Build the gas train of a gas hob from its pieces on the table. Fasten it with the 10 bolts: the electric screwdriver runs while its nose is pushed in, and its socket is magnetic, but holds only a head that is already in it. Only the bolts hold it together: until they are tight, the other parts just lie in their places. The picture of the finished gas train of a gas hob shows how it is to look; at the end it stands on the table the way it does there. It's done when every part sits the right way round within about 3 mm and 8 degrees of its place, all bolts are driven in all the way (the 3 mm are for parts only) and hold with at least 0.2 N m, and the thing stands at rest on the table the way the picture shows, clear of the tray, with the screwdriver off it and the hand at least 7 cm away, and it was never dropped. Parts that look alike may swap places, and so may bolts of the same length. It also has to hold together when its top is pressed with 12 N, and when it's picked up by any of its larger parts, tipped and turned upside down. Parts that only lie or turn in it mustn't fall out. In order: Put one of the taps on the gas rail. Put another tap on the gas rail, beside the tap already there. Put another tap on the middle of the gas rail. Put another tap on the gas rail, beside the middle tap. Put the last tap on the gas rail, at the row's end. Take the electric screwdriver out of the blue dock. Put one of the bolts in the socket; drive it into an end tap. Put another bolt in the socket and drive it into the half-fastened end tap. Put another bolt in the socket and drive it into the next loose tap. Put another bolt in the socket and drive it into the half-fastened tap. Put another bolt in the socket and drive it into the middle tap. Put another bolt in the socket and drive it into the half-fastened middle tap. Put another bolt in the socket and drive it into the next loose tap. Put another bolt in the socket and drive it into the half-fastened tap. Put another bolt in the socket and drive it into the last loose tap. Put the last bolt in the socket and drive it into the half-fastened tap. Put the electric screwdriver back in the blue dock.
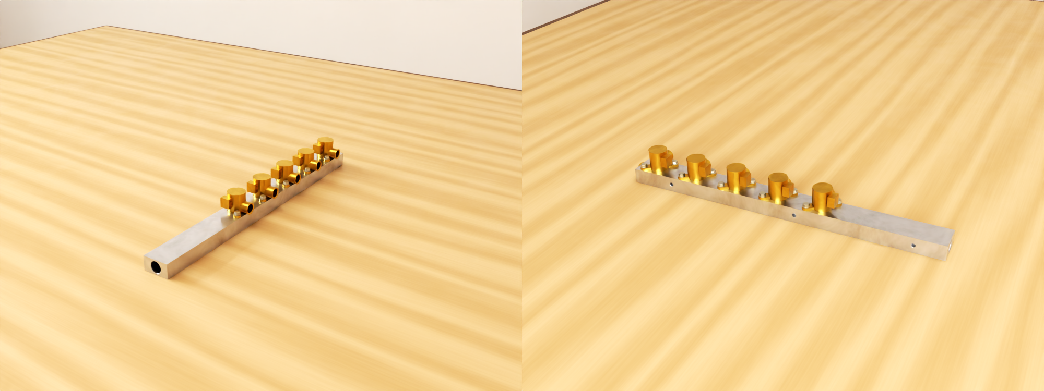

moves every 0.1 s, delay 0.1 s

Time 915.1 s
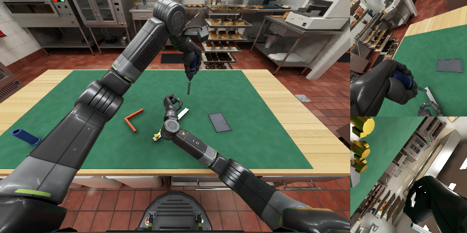C550 R504602368565503576424499565000t518541606i520553607m507544566r490542558l478540554e555615274 L514561365502600500434502425024t519474624i524435625m504435625r490457556l478458550e444554308 E500546

L483502501500482500500
L482502501500481500500
L483503501500482500500
Rt501502499 L486502500500484500500m499518492
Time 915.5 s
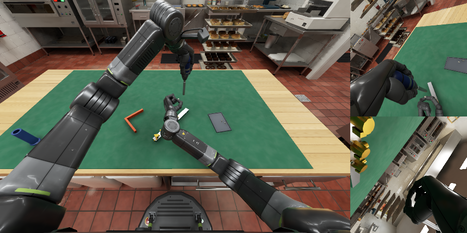C550 R504602368565503576424499565000t518541606i520553607m507544566r490542558l478540554e555615274 L507562366502600501457502410025t519475624i524435625m506435625r490457556l478458550e439556308 E500546

L489502500500488501500
L493501499500492501500
L496500499
L498499499500498500500i498514495
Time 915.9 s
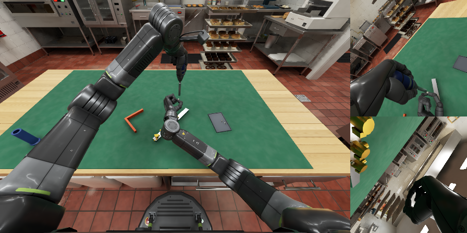C549 R508605372564503577423499564000t519541606i520553607m507544566r490542558l478540554e559617278 L507566370501600501471502404024t519474624i524435625m504435625r490457556l478458550e442559311 E500546

hold
hold
hold
hold
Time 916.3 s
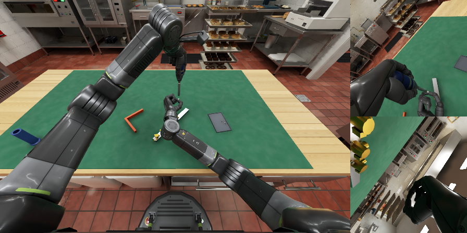C550 R504602368565503576424499565000t519541606i520553607m507544566r490542558l478540554e555615274 L503564366501600501473501404024t519474624i525436625m504435625r490457556l478458550e438557307 E500546

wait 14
Rt500502499
hold
hold
hold
hold
hold
hold
R500498499t499503499i500498499
R500495498
R500491498
R500488498
R500487499
